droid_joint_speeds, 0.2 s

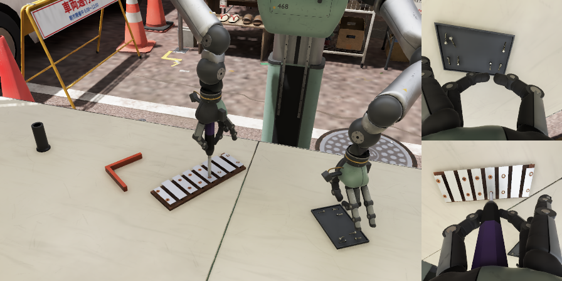R joints 104 27 -124 90 -62 12 6, 568 -184 152, -1 -1 -100, -84 54 1, 21, tips 0 -21 144, 23 87 142, 0 18 145, -23 78 145. L joints 63 29 -70 65 -81 -22 154, 608 212 49, 3 -5 -100, -82 -57 0, 6, tips 0 12 129, 23 -102 129, 0 -11 131, -23 -102 129. Torso joints 773. Base. Camera 1503 81 808, -80 -23 -56, -28 96 1

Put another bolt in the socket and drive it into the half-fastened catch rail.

[-0.05, 0.00, -0.01, -0.03, 0.03, -0.02, -0.02, 0.95, 0.000, 0.000, 0.000, 0.000, 0.000, 0.000, 0.000, 0.000, 0.000, 0.000, 0.000, 0.000, 0.00, -0.01, 0.00, -0.02, 0.00, 0.00, -0.01, 0.95, 0.000, 0.000, 0.000, 0.000, 0.000, 0.000, 0.000, 0.000, 0.000, 0.000, 0.000, 0.000, 0.000, 0.000, 0.000, 0.00]
